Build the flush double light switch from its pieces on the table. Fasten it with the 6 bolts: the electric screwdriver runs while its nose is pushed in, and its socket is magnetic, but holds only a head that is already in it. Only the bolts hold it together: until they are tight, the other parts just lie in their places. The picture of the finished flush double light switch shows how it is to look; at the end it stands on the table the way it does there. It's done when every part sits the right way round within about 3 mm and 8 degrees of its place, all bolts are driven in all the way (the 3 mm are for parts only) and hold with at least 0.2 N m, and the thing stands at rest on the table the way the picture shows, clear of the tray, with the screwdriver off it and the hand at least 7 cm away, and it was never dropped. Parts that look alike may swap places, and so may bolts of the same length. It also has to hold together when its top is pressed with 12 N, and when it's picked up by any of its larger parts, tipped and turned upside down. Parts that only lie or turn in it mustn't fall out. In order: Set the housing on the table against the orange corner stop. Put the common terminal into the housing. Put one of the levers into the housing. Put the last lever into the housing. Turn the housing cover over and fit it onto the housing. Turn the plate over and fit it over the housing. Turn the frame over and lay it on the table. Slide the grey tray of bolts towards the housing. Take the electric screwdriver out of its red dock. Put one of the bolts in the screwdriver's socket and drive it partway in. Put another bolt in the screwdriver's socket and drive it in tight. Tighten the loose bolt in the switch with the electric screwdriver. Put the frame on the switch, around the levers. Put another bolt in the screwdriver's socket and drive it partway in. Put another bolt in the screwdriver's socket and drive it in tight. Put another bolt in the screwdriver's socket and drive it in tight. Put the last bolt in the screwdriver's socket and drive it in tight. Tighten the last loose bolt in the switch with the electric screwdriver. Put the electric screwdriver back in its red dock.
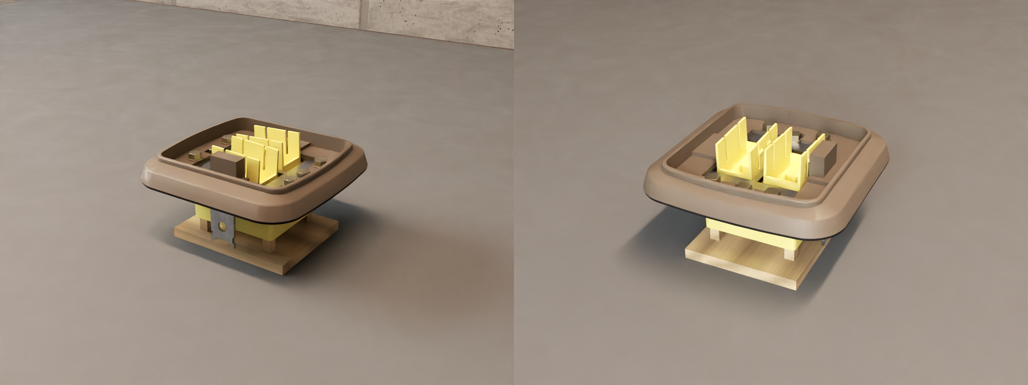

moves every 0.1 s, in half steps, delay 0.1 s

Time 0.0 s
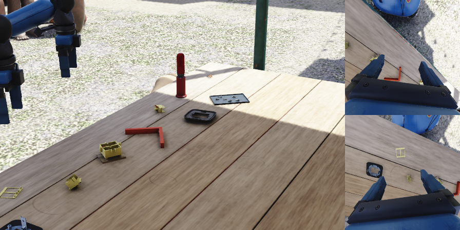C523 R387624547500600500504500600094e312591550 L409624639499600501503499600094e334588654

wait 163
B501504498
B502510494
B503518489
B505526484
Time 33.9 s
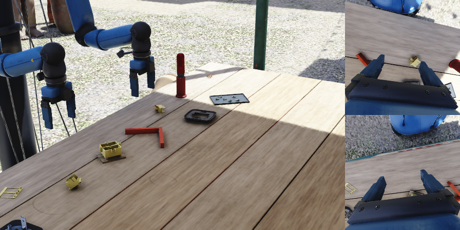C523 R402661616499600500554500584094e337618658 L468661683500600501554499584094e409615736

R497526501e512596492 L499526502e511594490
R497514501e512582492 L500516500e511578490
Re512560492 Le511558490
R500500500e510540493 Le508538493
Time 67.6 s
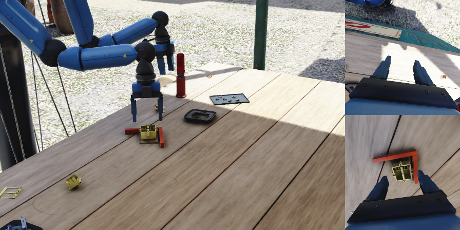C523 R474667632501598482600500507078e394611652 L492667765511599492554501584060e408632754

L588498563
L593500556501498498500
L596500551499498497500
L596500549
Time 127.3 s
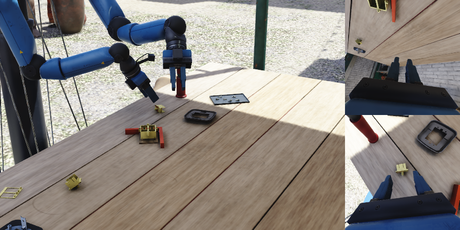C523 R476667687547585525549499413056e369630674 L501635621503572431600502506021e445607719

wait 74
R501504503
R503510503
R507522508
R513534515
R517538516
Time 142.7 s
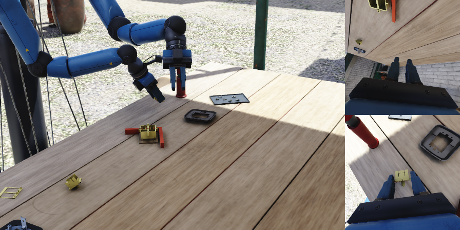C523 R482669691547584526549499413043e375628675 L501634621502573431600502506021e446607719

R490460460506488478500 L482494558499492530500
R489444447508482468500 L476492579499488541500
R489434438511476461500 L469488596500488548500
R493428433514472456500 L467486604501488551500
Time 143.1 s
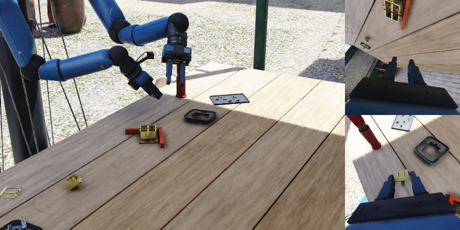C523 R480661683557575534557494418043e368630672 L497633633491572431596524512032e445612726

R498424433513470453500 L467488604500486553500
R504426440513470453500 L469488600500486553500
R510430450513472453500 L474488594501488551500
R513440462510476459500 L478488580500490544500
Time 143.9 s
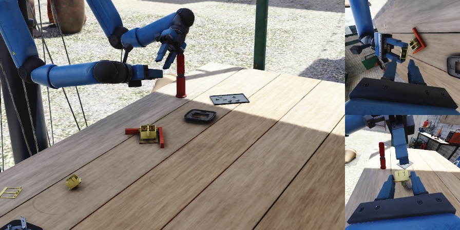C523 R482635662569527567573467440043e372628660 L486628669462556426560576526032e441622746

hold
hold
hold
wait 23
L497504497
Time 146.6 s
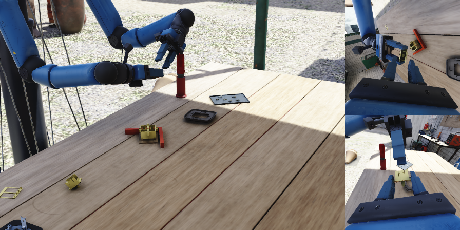C523 R482635662569526568572466440043e372627660 L486628670461555426559577526032e441622747

L494508493
L491512487
L488516479
L485520475
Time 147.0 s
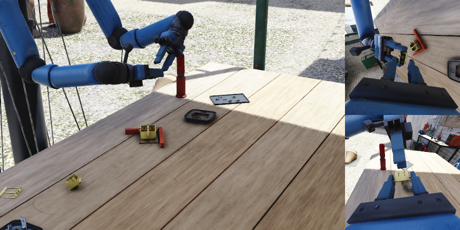C523 R482635662569526568572466440043e372627660 L485630667461555426559577526032e440622746

L487520476
L489516482
L493510486
L497506492
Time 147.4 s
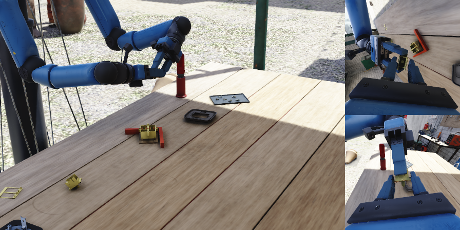C523 R482635662569526568572466440043e372627660 L482635662461555426559577526032e438623745

hold
hold
L498498499500500500468
hold
hold
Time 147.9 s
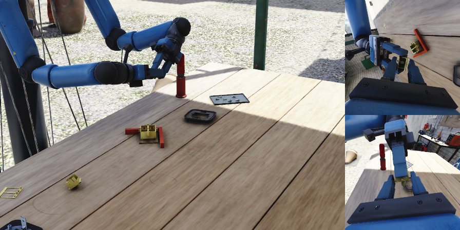C523 R482635662569526568572466440043e372627660 L482635662461555426559577526032e438623745

L499500502
hold
hold
hold
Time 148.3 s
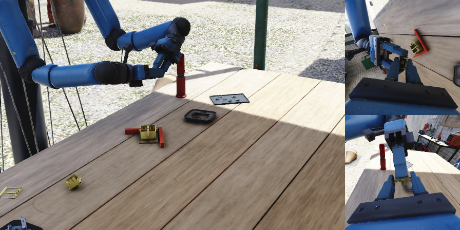C523 R482635662568526568573466440043e372627660 L482635662461555426559577526021e438623745

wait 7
R500500500498500499514
R500500500498500499513
R500500500500500500500
hold
hold
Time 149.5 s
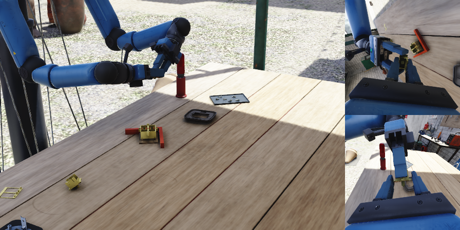C523 R482635662568526568573466440055e372627660 L482635662461555426559577526021e438623745

hold
R496498498
R490496493
R483494485
R474490475
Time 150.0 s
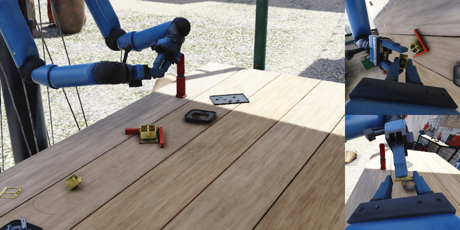C523 R481635661569526568572466440056e372627660 L482635662461555426559577526021e438623745

R471488471
R474490475
R482494483
R491496491
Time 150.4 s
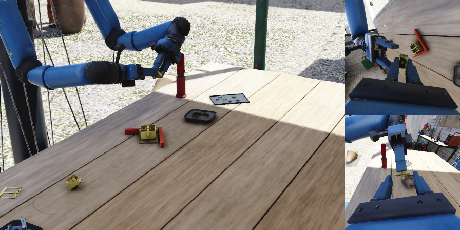C523 R475632655569526568572466440056e369628658 L482635662461555426559577526021e438623745

hold
hold
R500500500
hold
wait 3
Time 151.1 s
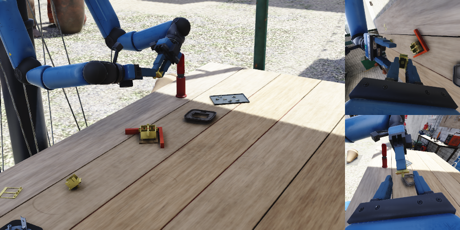C523 R474632654568526568573466440056e369628658 L482635662461555426559577526021e438623745

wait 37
R497504497501504503500
R495510491501510507500
R490522480500520515500 L499500497501500498500
R483536470501530522500 L497502497502502496500
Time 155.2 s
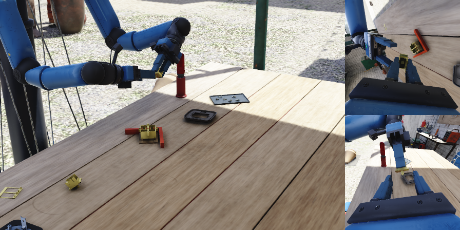C523 R474634653571529564570469436056e368629659 L482635662461555426559577526021e438623745

R477548463503538528500 L494510489508506493500
R474554457503544532500 L489522475514510484500
R473558454504546535500 L485532462523518475500
R473560454503548537500 L480542453530524468500
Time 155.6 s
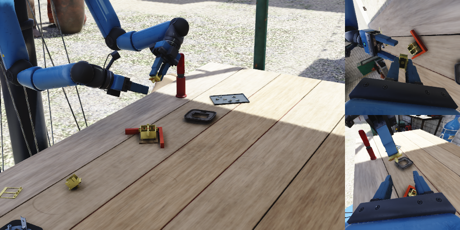C523 R468646643579548538550487414056e357632665 L479640656462567436570566528021e439621739

R472558452503548537500 L478546448532526464500
R470556451502546534500 L479548446533528462500
R467556452502546534500 L480548447536528461500
R467556452503546537500 L480546447536528461500
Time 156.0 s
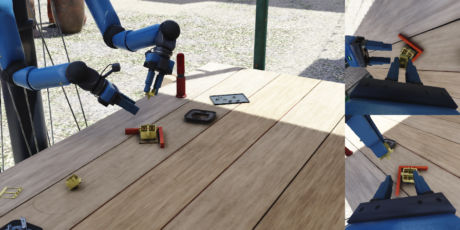C523 R461659632572568512518498402056e353633669 L475651644473589464590537524021e438614724

R466554454503546537500 L480542447533526462500
R467554456502544534500 L482542448533526462500
R472544465501536527500 L485542456526522468500
R477530474502528521500 L489538466520516476500
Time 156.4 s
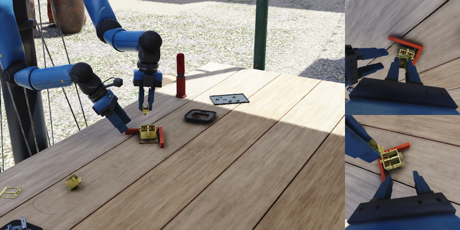C523 R455670623556582494488500401056e354632668 L471659634492599489599509512021e436607712

R484516486500518513500 L496532480511510485500
R494506495 L497522492505506494500
R497502501499502502500 L498514499
L500506500
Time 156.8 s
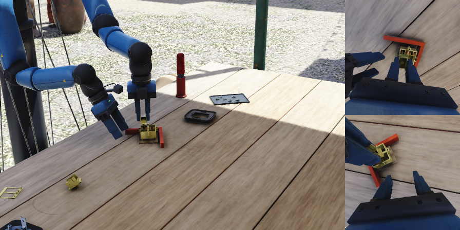C523 R452673620548587488477499403056e356632668 L470666631501600497600499505021e433600704

L500502500
R500500500 L500502500
hold
hold
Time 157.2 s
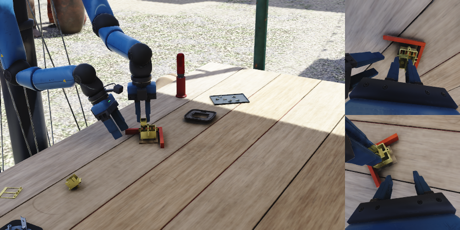C523 R452673620548587488477499403056e356632668 L470666630501600497600499505021e434600703

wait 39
L502502501
L502506501
L502506501
L502506501
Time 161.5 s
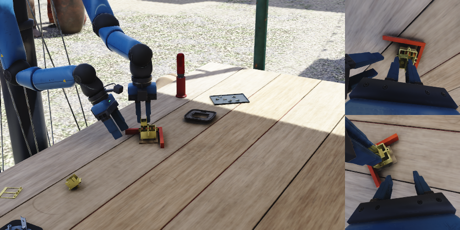C523 R452673620548587488477499403056e356632668 L470667631501600497600500505021e434600703

L502510501
L500512500
L500510500
L500508500
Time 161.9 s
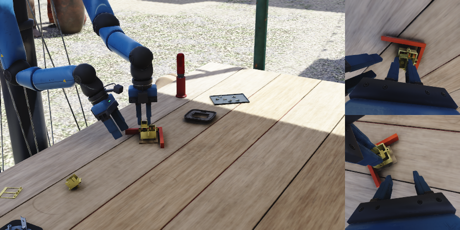C523 R452673620548587488477499403056e356632668 L471670631501600497600500505021e434599703

L500506500
L500504500
L500504500
hold
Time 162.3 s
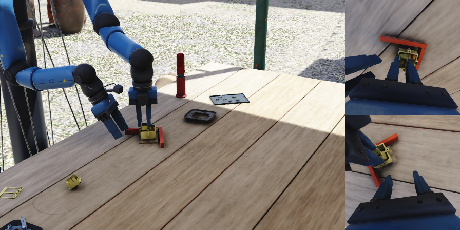C523 R452673620548587488477499403056e356632668 L471671631501600497600500505021e434599703

L498502499
hold
hold
L499500502
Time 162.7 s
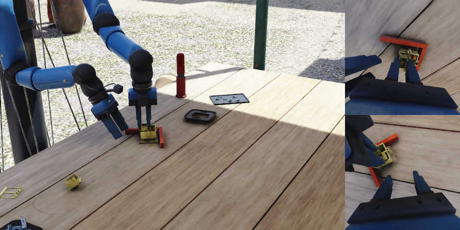C523 R452673620548587488477499403056e356632668 L471672631501600497600500505021e434599703

L499502502
L500504500
L500504500
L502504501
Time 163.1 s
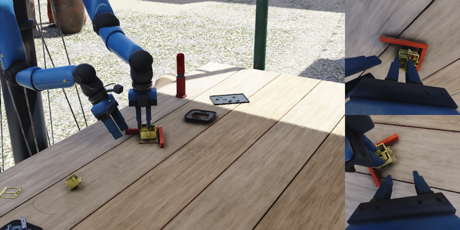C523 R452673620548587488477499403056e356632668 L471672631501600497600500505021e434599702

L500504500
L500502500
hold
hold
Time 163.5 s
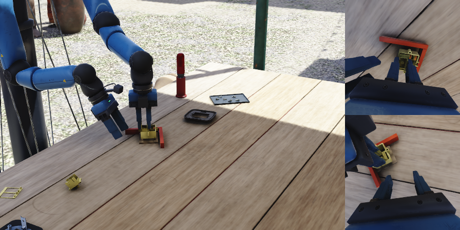C523 R452673620548587488477499403056e356632668 L471673631501600497600500505021e434598702

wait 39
L500500500500502500515
L500500500500502500506
hold
hold
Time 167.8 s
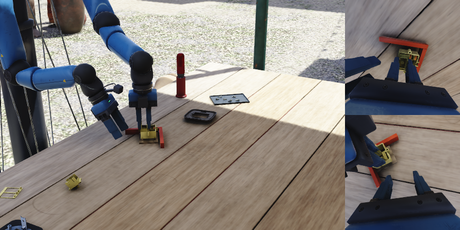C523 R452673620548587488477499403056e356632668 L471673631500600497600500504029e435598702

hold
L500494500
L500488500
L499478502
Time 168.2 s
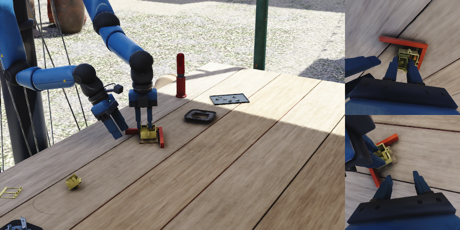C523 R452673620548587488477499403056e356632668 L471672631501600497600500504027e434598702

L498468504
L499470502
L499478502
L500486500
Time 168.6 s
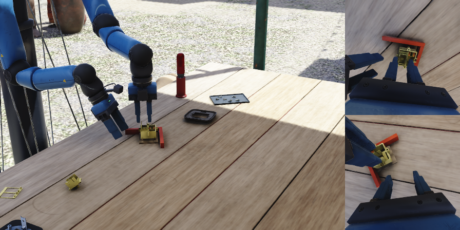C523 R452673620548587488477499403056e356632668 L471666631501600497600499504027e434600704

hold
hold
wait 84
R500500500500500500490
R496498494497496501500
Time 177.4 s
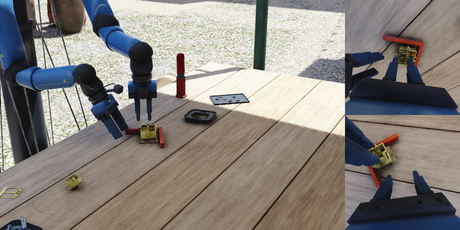C523 R452673620548587488477499403056e356632668 L471665631501600497600500504027e434600704

R491498485496490500500
R483496470489482499500
R473496452483470499500
R465494438478460499500
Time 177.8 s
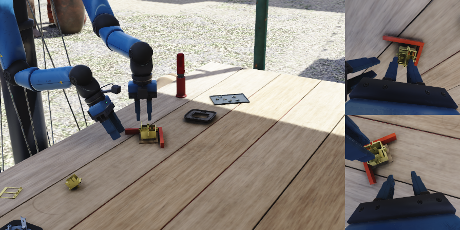C523 R449672614550586488492491401046e355632667 L471665631501600497600500504027e434600704

R457490425474454499500
R455488420471450500500
R457488416470448499500
R456488418470448499500
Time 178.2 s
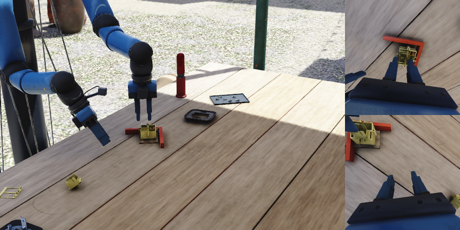C523 R440671599554584490523474406046e355632663 L471665631501600497600500504027e434600704

R457490421470450499500
R459488422471450500500
R460486420471448500500
R459488422470448499500
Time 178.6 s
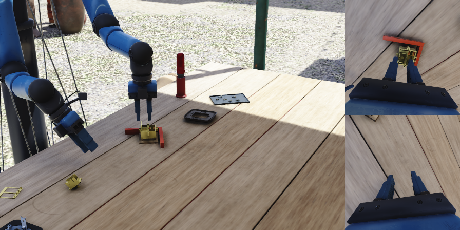C523 R430668579558581495559453435046e357629650 L471665631501600497600500504027e434600704

R457490421470450499500
R457490421471450500500
R457490421471448500500
R458490423471452500500
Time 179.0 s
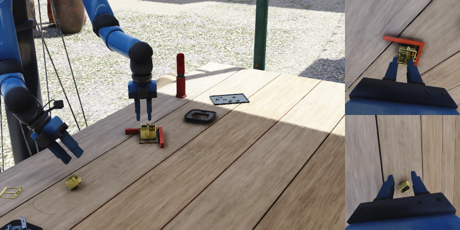C523 R421666563560580500576443468046e358625639 L471665631501600497600500504027e434600704

R462490430474456499500
R470492446478464499500
R479494464485476500500
R489496482491488500500
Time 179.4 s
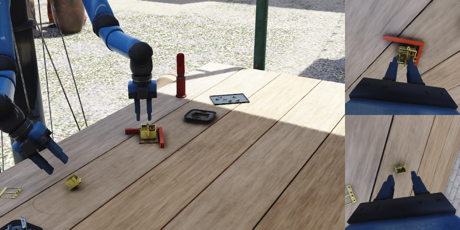C523 R413664548560580505580440505046e358615622 L471665631501600497600500504027e434600704

R496498494
R500500500499500502500
hold
hold
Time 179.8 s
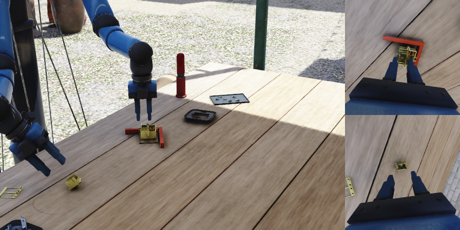C523 R413664548560580505580440507046e358614621 L471665631501600497600500504027e434600704

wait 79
R500500500
R504506502
R507514503
R516526508
